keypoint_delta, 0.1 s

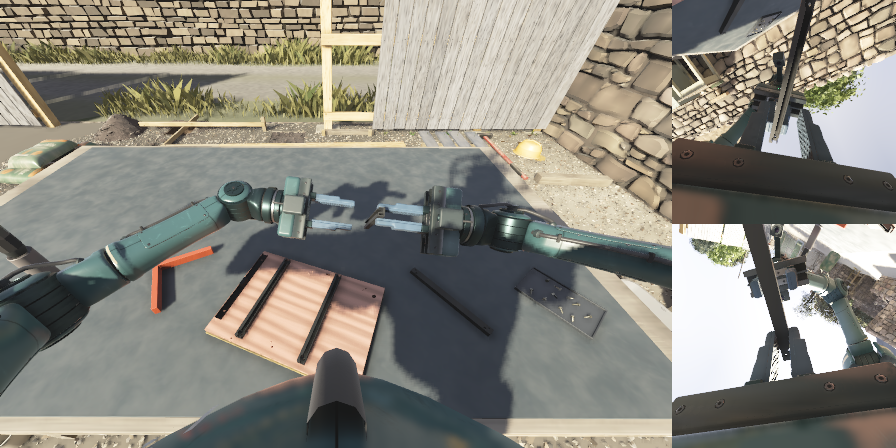R 81 279 321, -99 -9 9, -12 64 -76, 13. L 21 313 359, 99 9 -9, 13 -64 76, 34. Base. Head 0 43. Camera 502, 0 68 73, 100 0 0

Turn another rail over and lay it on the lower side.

R501500499499507490502491510 L501499499501501500501501500 B485483500 E499500
